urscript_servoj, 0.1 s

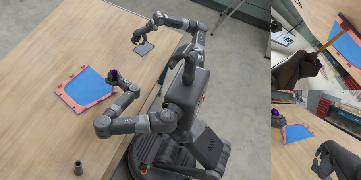R joints 78 79 -53 115 100 -65 21, 449 -277 192, -12 33 -94, 94 35 0, 0, tips 18 36 107, 18 58 108, 6 43 74, -10 40 66, -22 39 59. L joints 86 33 -97 132 -8 -84 -1, 516 56 165, 93 36 -9, -34 93 14, 0, tips 35 -63 103, 20 -36 71, 6 -34 71, -9 -30 66, -21 -29 65. Torso joints 189. Base. Camera 1 1078 1631, 17 -57 -80, -89 -43 12
servoj([1.3575, 1.3771, -0.9255, 2.0137, 1.7493, -1.1430, 0.3721]) # right
rq_move(255) # right
set_thumb([0.018, 0.036, 0.107]) # right
set_index([0.018, 0.058, 0.108]) # right
set_middle([0.006, 0.043, 0.074]) # right
set_ring([-0.010, 0.040, 0.066]) # right
set_little([-0.022, 0.039, 0.059]) # right
servoj([1.4992, 0.5706, -1.6873, 2.2958, -0.1457, -1.4576, -0.0251]) # left
rq_move(255) # left
set_thumb([0.035, -0.063, 0.103]) # left
set_index([0.020, -0.036, 0.071]) # left
set_middle([0.006, -0.034, 0.071]) # left
set_ring([-0.009, -0.030, 0.066]) # left
set_little([-0.021, -0.029, 0.065]) # left
set_torso([0.189])
set_base([0.000, 0.000, 0.0000])

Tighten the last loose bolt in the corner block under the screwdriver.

set_thumb([0.018, 0.036, 0.106]) # right
set_middle([0.006, 0.043, 0.075]) # right
set_little([-0.021, 0.039, 0.059]) # right
servoj([1.4950, 0.5694, -1.6871, 2.2928, -0.1449, -1.4550, -0.0225]) # left
set_thumb([0.034, -0.065, 0.102]) # left
set_index([0.021, -0.044, 0.057]) # left
set_middle([0.006, -0.043, 0.057]) # left
set_ring([-0.010, -0.042, 0.056]) # left
set_little([-0.022, -0.039, 0.047]) # left
set_base([0.000, 0.000, -0.0002])
